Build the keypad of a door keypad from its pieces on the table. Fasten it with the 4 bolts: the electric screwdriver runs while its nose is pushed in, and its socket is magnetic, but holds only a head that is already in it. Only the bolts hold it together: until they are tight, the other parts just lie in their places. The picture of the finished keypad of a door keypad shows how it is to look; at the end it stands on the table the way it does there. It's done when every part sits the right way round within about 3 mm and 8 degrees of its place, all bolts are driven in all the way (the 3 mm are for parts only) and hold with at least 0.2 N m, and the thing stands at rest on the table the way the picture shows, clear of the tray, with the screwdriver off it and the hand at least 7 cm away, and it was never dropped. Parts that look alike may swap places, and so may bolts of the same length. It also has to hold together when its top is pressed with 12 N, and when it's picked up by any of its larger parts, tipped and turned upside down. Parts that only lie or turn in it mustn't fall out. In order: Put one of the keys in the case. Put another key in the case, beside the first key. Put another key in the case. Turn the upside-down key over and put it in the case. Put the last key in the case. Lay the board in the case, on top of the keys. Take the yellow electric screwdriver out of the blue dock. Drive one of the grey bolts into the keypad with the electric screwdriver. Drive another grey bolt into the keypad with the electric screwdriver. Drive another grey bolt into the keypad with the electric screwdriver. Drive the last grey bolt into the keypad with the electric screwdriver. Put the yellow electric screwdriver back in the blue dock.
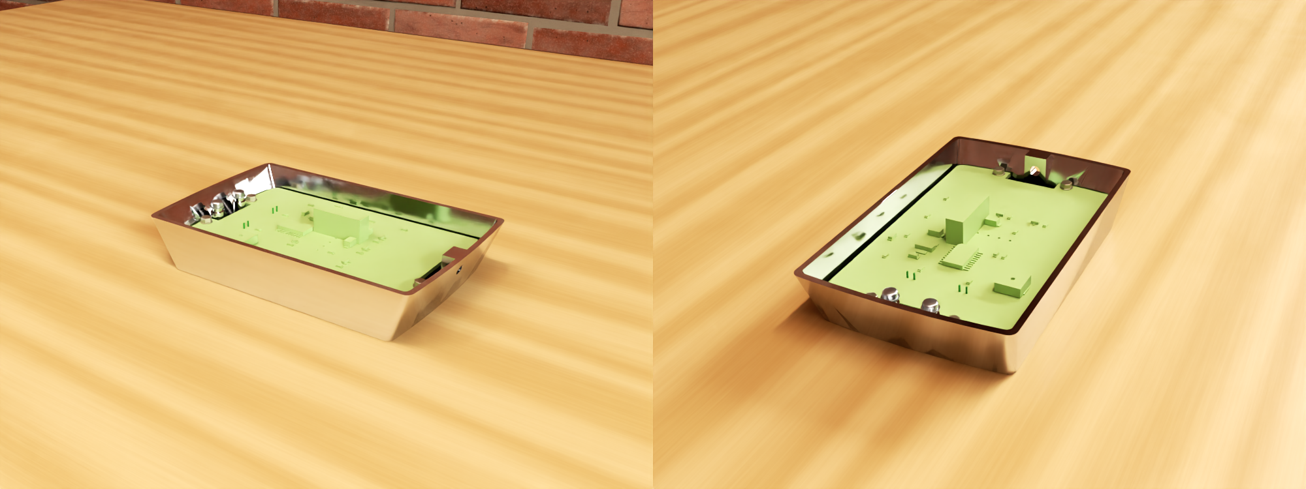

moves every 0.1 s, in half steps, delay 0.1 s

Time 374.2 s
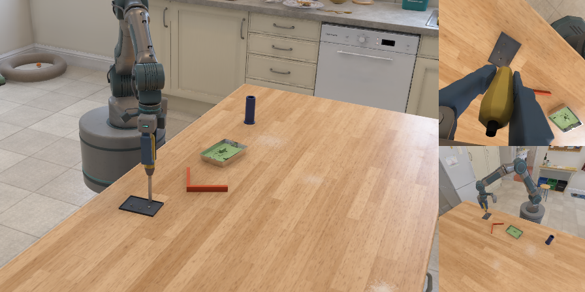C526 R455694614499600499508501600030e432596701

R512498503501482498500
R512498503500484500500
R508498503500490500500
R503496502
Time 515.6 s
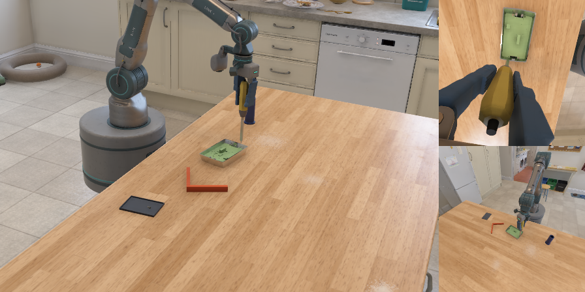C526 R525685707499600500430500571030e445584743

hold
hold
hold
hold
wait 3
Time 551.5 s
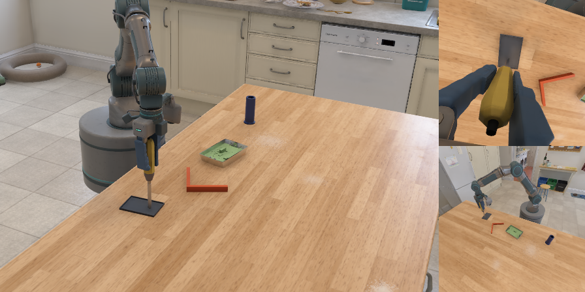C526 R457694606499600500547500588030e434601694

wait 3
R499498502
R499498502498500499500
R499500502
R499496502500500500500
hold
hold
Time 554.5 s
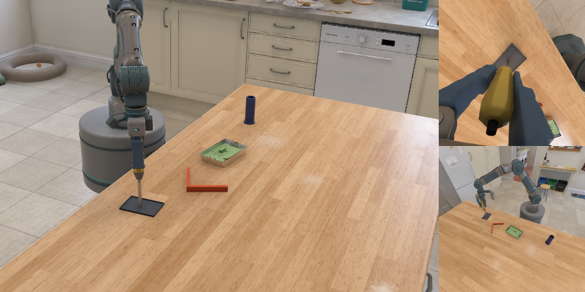C526 R446694608501600500483501599030e429598696

R472498506501456503500
R472498506501456503500
R475498506499456502500
R475498506500456500500
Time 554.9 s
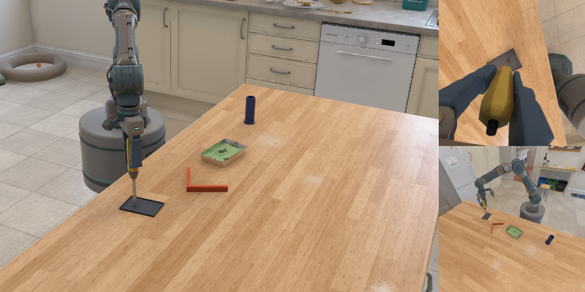C526 R441694608500600500452501588030e427598697

R474498505500456500500
R476498504501456503500
R476498504501456503500
R477498502499456502500
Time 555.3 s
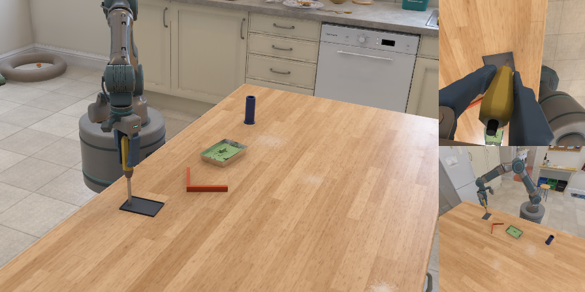C526 R436694609500600500427500568030e425597698

R476496501500456500500
R480496502500460500500
R488496500499478502500
R494494501499494502500
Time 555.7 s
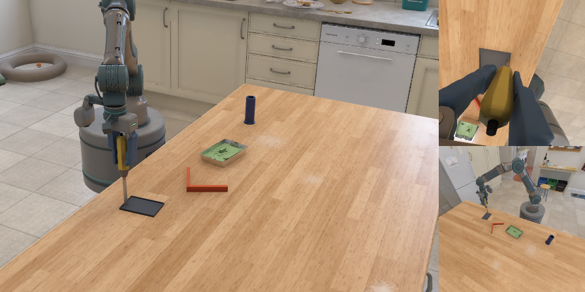C526 R432694609501600500410501544030e423597698

R498488503
R501484506498498503500
R511484512492494509500
R521492523486490515500
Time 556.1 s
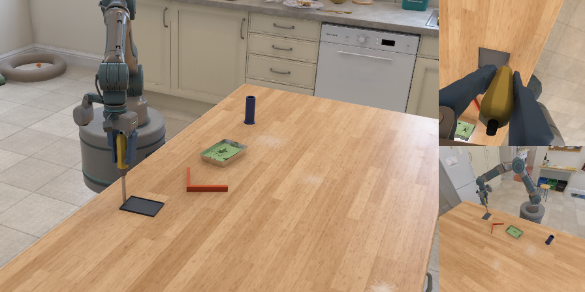C526 R432693609499600499409500542030e423596698

R532498536476484523500
R536500544469480530500
R540502549465478533500
R539508550467478534500
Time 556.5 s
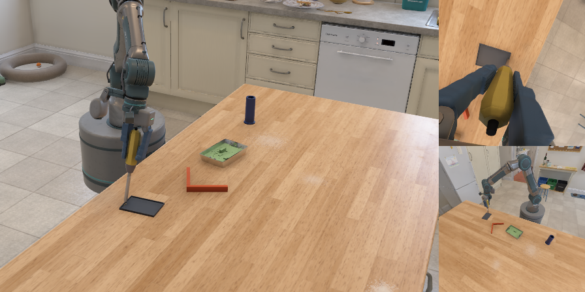C526 R439693616482596480406489533030e428590710

R535516550467480534500
R534520547466484535500
R534526544464488534500
R531532541464490534500
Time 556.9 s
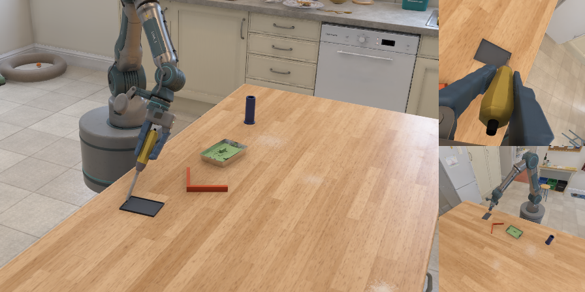C526 R446698626464581454407472525030e434586721

R527538536465490537500
R524540529464492539500
R524544526465494537500
R520544524469494535500
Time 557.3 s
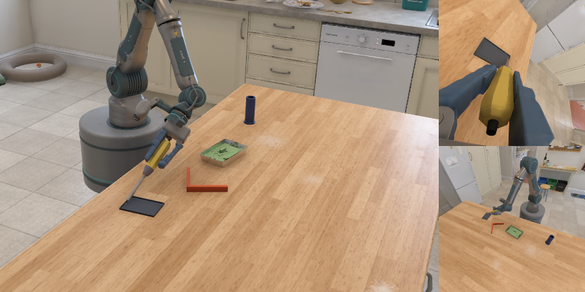C526 R452706632449554434415455529030e448591718

R514534518475496529500
R509522512481498519500
R503508507490498508500
R500500504
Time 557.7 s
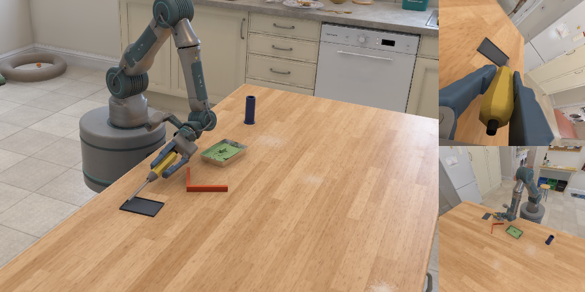C526 R455713635443533425423446535030e465603709

hold
hold
hold
hold
hold
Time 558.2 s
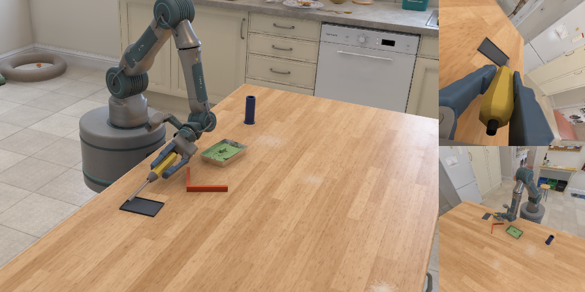C526 R455713635443533424423446535030e466604709

R498498503
R495502504
R493506503
R493504503
R492502502
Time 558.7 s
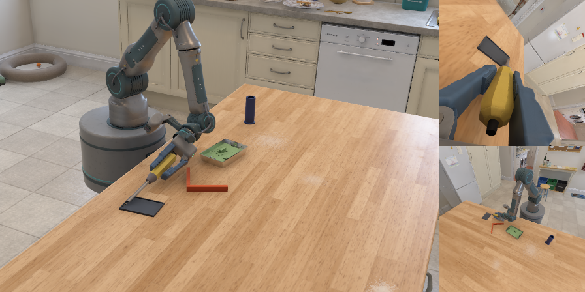C526 R454715635443533424423446535030e466605708

R491500499
R491500499
R492498497
R492498497
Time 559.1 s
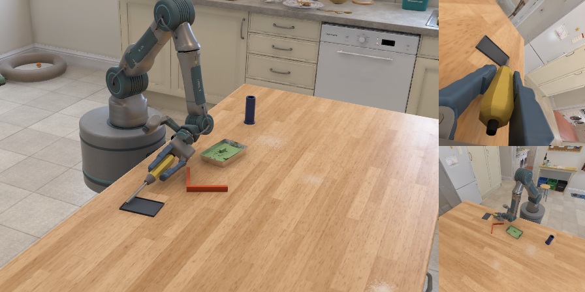C526 R453715635444532424423446534030e466605707

R492498495
R493498493
R492498490
R494498491
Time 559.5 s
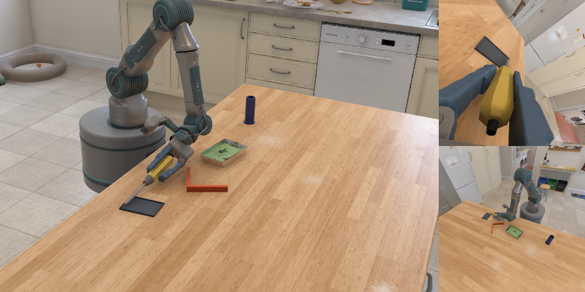C526 R452715633444532423423447534030e465605706

hold
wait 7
R496498502
R496498500
R495498497
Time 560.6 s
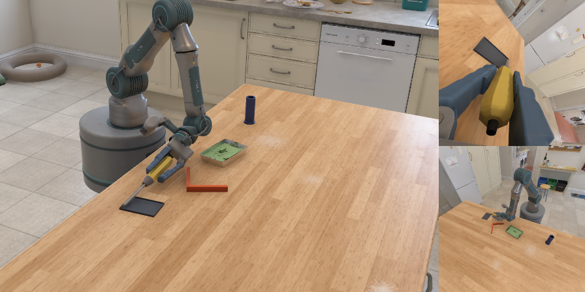C526 R452715632444532423423446534030e465606705

R496498495
R495498497
R494498499
R494500499
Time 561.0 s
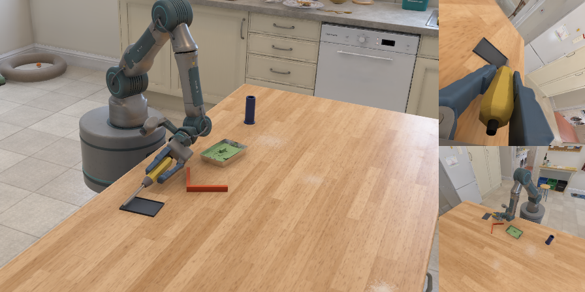C526 R451715631444532424423446534030e465606705

R494500499
hold
R492500497
R493502496
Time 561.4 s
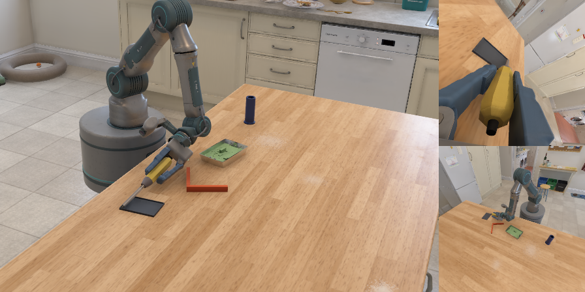C526 R451715630444532423423446534030e464606704

R492502495
hold
hold
hold
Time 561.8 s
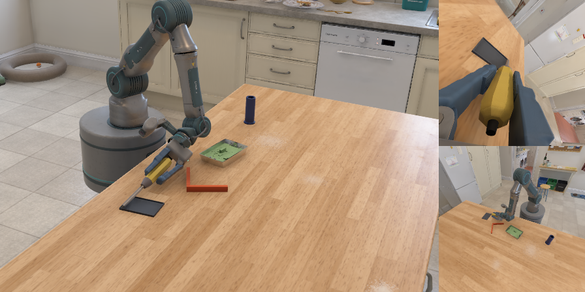C526 R451715630444532424423446534030e464606704

R494500499503504499500
hold
hold
hold
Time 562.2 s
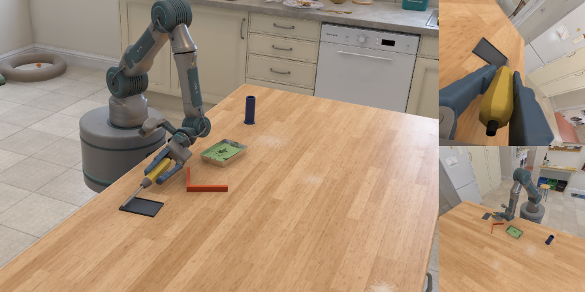C526 R451715630444532424423446534030e464606704

hold
hold
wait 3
R496498500
R497496501
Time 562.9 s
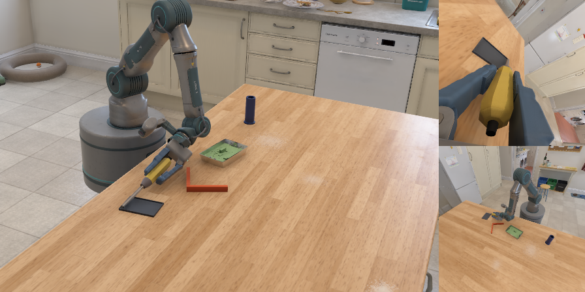C526 R450715630444532424423446534030e464606704

R499490502503504499500
R499476502508504495500
R497460498515504488500
R491440492525504475500
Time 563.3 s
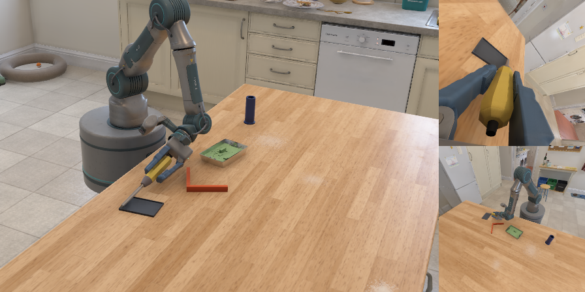C526 R451713629443537426422447533030e462604706

R491434488528506466500
R497440486524512458500
R500452488519518455500
R501460487517520454500
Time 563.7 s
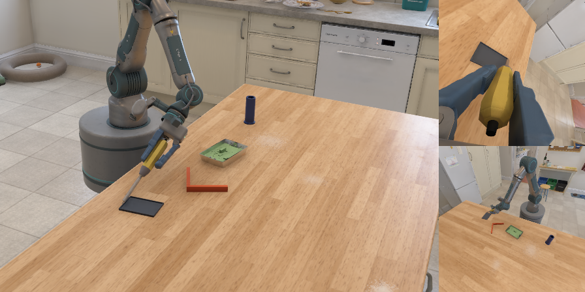C526 R449702627452563439413462530030e446591717

R500462486518522457500
R496464483519526458500
R494466480521528459500
R492470479522528462500
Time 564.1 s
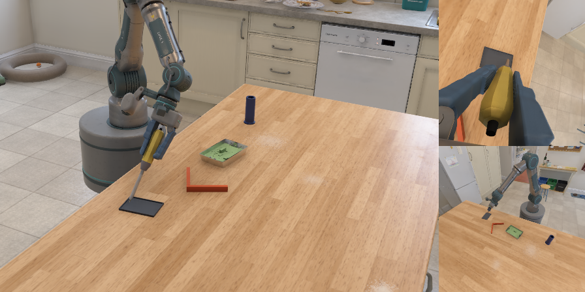C526 R449695623466584457410484541030e436587721

R491474480523530463500
R492476479524530465500
R491478476526530466500
R491482473527532468500
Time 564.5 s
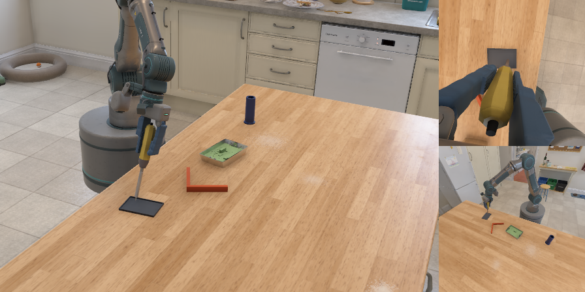C526 R448690618483596479419498558030e432588715

R491488476527530472500
R493492481523524479500
R495494490514516485500
hold
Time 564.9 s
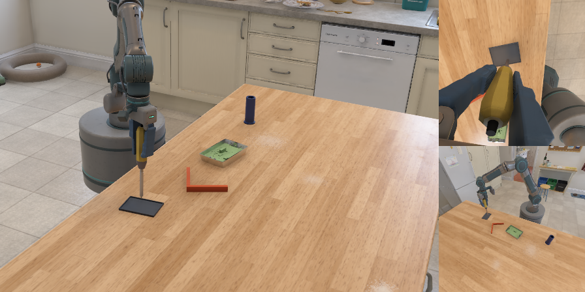C526 R446688613499600499431500572030e429594703

R498494503
hold
hold
hold
hold
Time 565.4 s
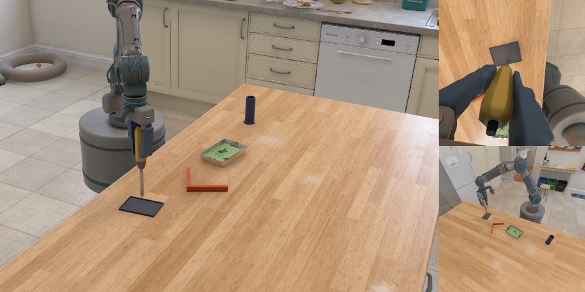C526 R446688613500600500432500574030e428595702

hold
hold
hold
hold
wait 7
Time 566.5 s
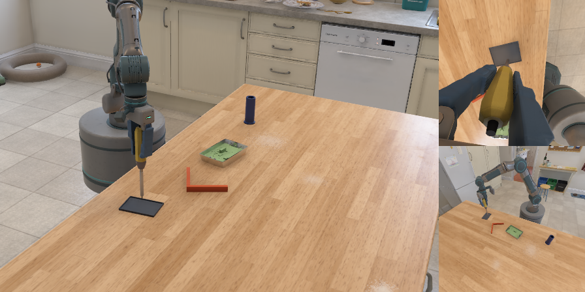C526 R446688613500600500432500574030e428595702

hold
hold
hold
hold
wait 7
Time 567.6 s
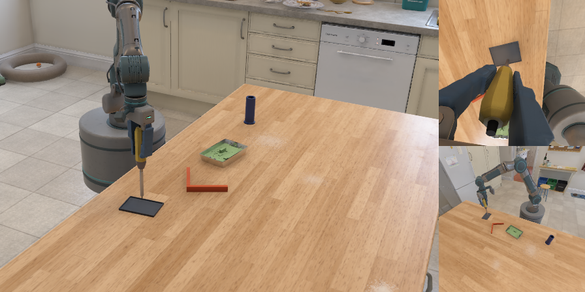C526 R446688613500600500432500574030e428595702

hold
hold
hold
hold
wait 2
